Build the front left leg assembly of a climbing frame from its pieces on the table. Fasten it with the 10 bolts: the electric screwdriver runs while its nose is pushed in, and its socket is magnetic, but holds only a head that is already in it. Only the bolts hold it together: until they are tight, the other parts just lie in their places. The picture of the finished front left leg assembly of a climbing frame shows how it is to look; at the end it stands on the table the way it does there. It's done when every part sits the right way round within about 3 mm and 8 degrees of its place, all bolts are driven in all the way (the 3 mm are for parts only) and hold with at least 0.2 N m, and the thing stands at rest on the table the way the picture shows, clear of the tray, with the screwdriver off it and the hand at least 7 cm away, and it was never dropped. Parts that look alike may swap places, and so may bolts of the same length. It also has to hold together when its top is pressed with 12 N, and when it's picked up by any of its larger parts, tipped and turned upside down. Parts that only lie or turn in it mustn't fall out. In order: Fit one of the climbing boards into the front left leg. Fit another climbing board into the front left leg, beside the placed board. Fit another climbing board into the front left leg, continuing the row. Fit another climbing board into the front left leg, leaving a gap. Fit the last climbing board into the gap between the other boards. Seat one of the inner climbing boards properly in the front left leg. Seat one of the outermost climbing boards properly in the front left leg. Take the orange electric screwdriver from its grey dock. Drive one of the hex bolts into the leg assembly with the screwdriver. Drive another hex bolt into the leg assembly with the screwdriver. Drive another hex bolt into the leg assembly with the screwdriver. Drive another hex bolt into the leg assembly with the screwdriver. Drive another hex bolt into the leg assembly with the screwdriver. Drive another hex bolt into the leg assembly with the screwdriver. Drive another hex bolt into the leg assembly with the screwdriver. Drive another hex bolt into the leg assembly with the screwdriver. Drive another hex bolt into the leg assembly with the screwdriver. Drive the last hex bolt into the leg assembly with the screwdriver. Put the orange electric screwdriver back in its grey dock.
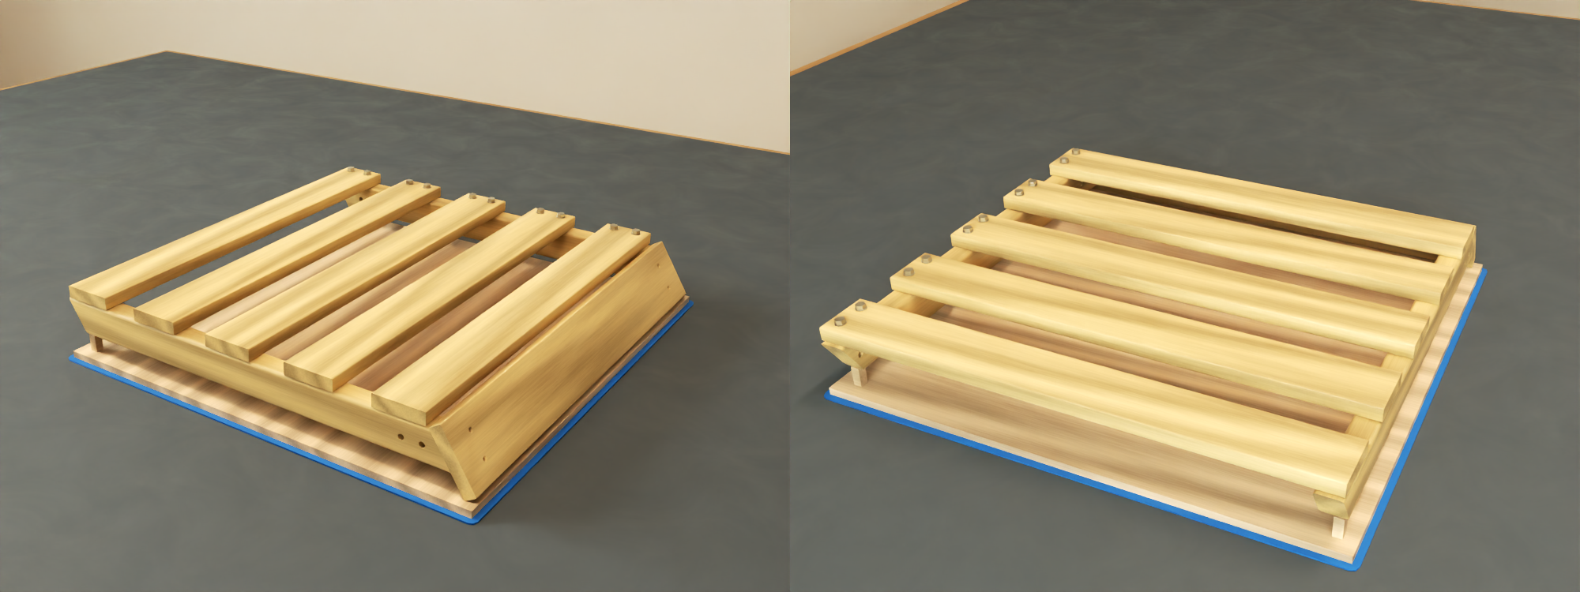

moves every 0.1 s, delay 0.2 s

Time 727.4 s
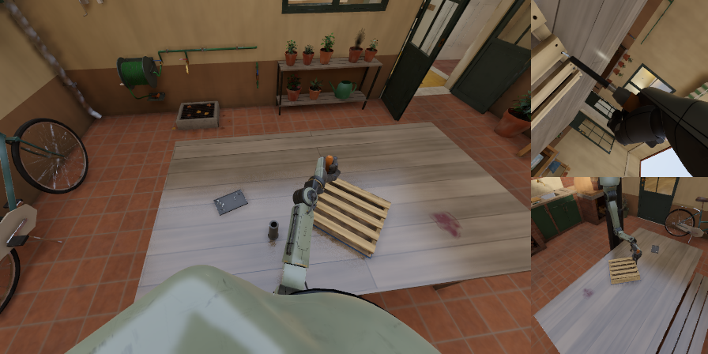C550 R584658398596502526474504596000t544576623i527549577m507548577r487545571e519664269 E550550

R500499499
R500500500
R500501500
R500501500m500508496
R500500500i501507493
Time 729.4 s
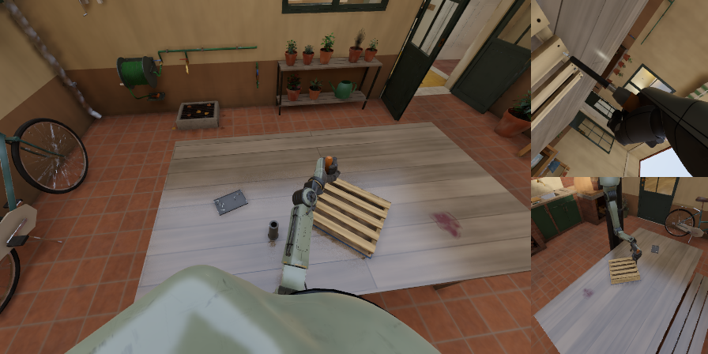C550 R584658397596502526474504596000t544576623i527549578m507548577r487545571e518664268 E550550

R504500501
R501500502
R497500501
Rr500502499
R498500500
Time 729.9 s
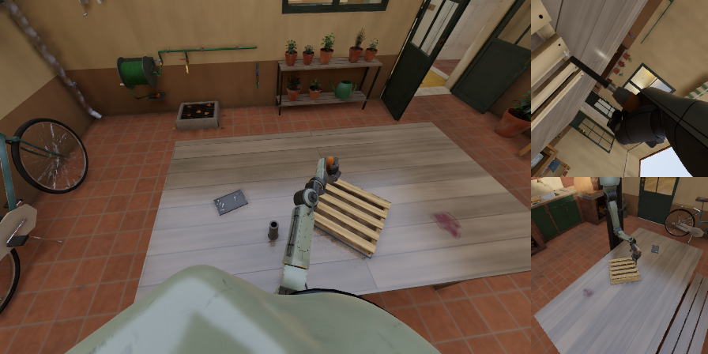C550 R585659397597502526474504596000t544576623i527549578m507548577r487545571e518664268 E550550

hold
hold
Rm500507496r500501498
R500499500
hold
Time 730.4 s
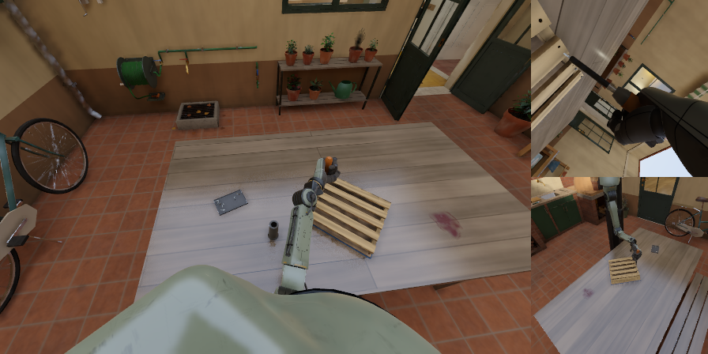C550 R584659397597502526474504596000t544576623i527549578m507548577r487545571e518664268 E550550

hold
hold
hold
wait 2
Rm501507496r500501498
hold
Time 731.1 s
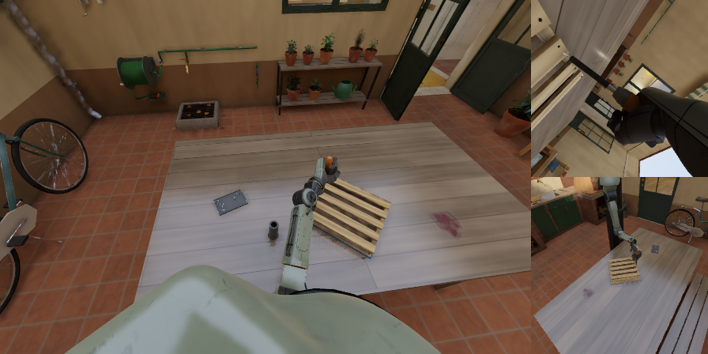C550 R584659397596502526474504596000t544576623i527549578m508548577r487545571e518664269 E550550

hold
hold
hold
Rm499507496
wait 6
R500500500
R500501500
R500502500
R500503500
hold
R500500499
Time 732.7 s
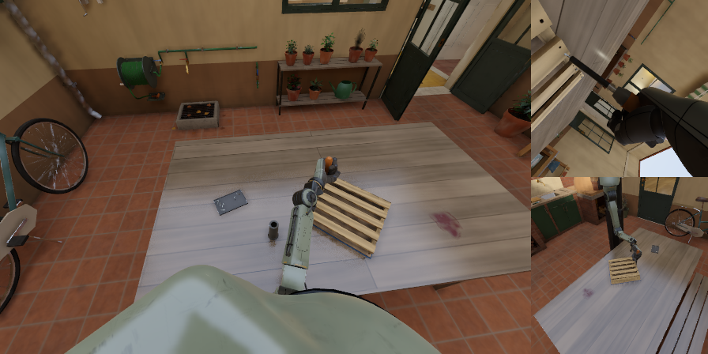C550 R584660397596502526474504596000t544576623i527549578m507548577r487545571e518664269 E550550

hold
hold
R501500500
hold
R500500500
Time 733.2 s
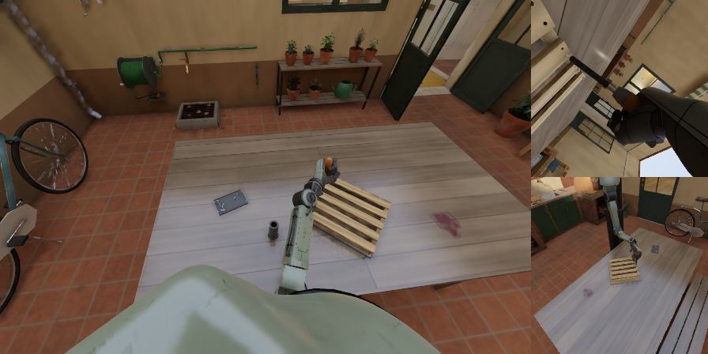C550 R585660397596502526474504596000t544576623i527549578m507548577r487545571e518664268 E550550

R498500500
hold
R500500499
R501500499
R502500499
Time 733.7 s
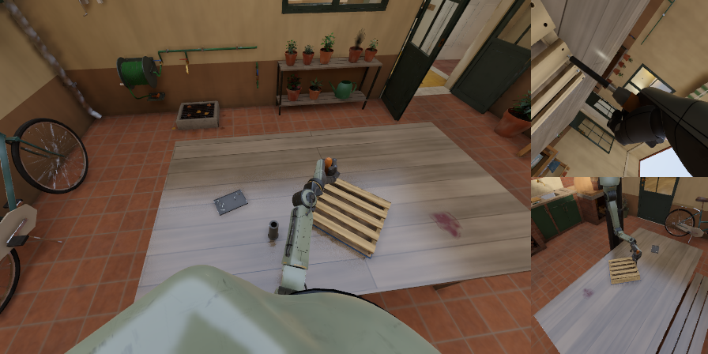C550 R584660397596502526474504596000t544576623i527549578m507548577r487545571e518664268 E550550

R502500500m501507495
R501500502
R499500501
R498500499r499501498
R500500498
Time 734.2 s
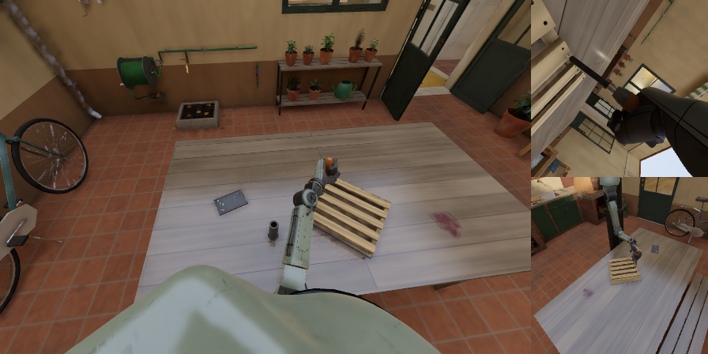C550 R585660398597502526474504596000t544576623i527549577m508548577r487545571e519664269 E550550

R502500498m499507496
R502500500
R502500502
hold
R500500500r500502498
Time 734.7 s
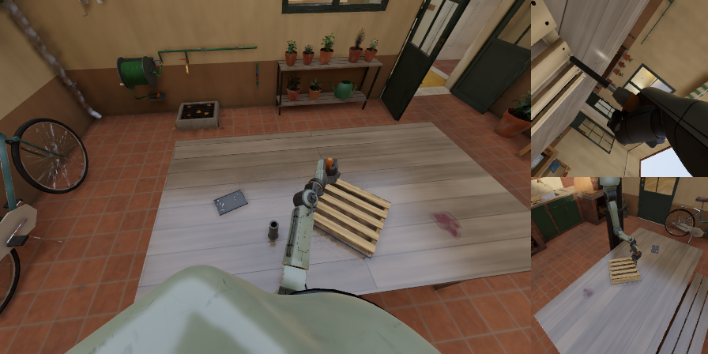C550 R585660397596503526474504596000t544576623i527549577m507548577r486545571e519664269 E550550

R500501500m500508496
R500502500r501502498
R501504500
R501505500
R501504499r500501498
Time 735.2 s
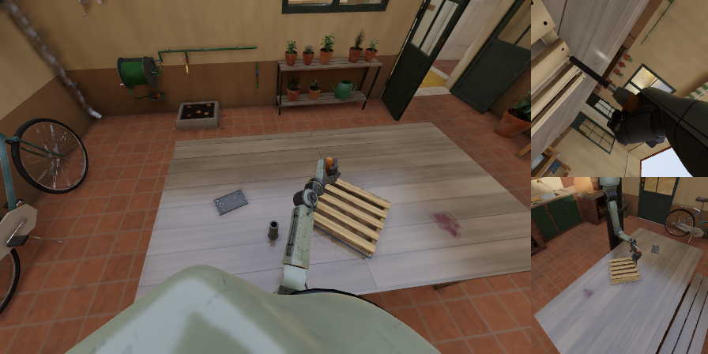C550 R585661398596503526474503596000t544576623i527549577m507548577r487545571e519664269 E550550

hold
Ri500507493
Rm500507496
R500504500
hold
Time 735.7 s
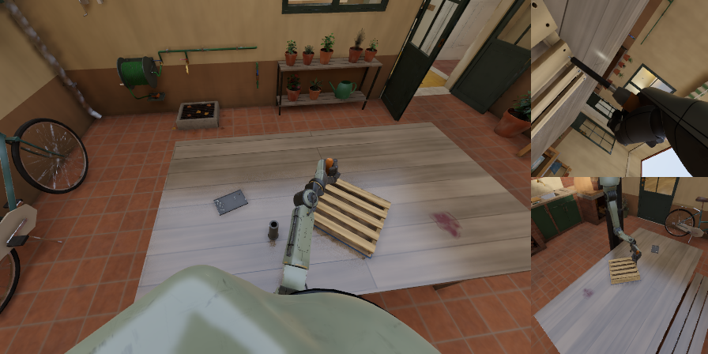C550 R585661398596503526474503596000t544576623i527549578m507548577r487545571e519664269 E550550

hold
Ri501507493
hold
R500504500
hold
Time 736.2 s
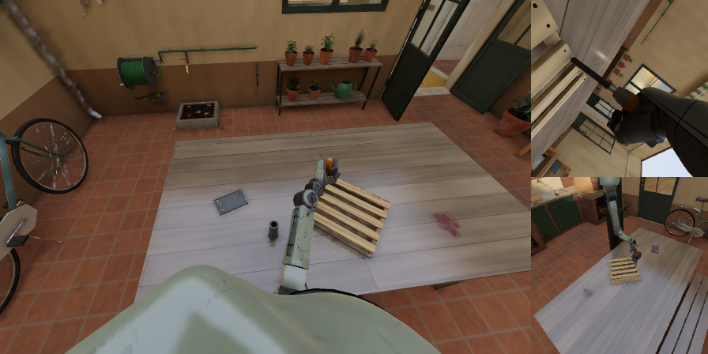C550 R585662398596503526474503596000t544576623i527549578m507548577r487545571e519664269 E550550

hold
hold
Ri501507493
hold
R501504500
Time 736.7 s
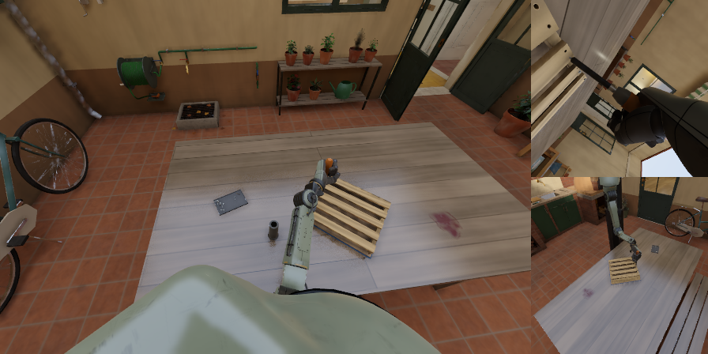C550 R585662398596503526474503596000t544576623i527549578m507548577r487545571e519664269 E550550

hold
hold
Rm501507496
R500503499
hold
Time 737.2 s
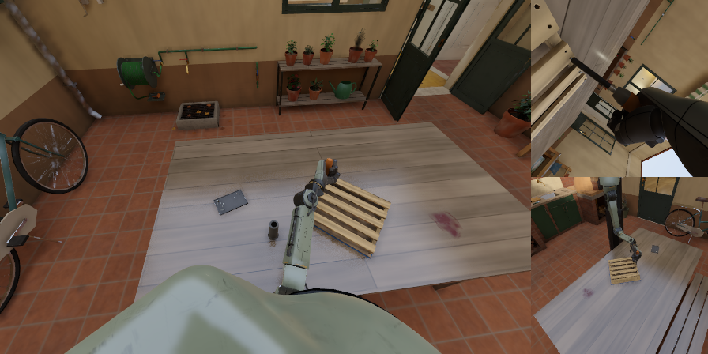C550 R585662398596504526473504596000t544576623i527549577m507548577r487545571e519664269 E550550

Rr500500497
R500504500m500507496
Ri502507493
hold
hold
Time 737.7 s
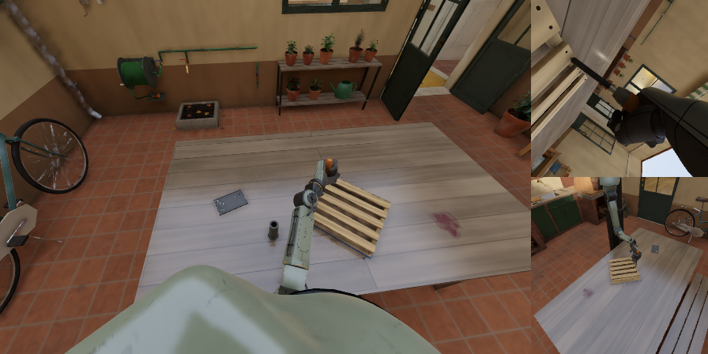C550 R585662398596504526473504596000t544576623i527549577m507548577r487545570e519664269 E550550

Ri501507493r499501498
Rm499507496
hold
hold
R500503499i500507493
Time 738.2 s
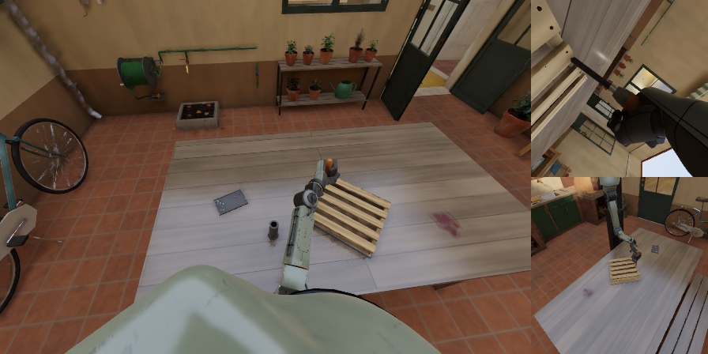C550 R585662398596504527473504596000t544576623i528549577m507548577r486545570e519664269 E550550

R500504499r501501498
hold
hold
hold
R500504500r500502499
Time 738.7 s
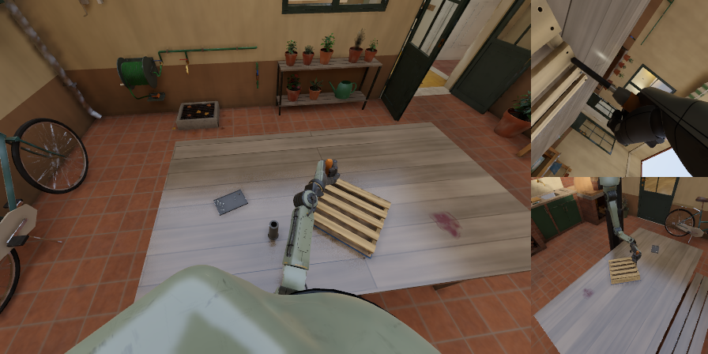C550 R585662398596503526473503596000t544576623i527549577m507548577r487545570e519664269 E550550

hold
hold
Ri501507493m501507497r500501498
hold
R501504500
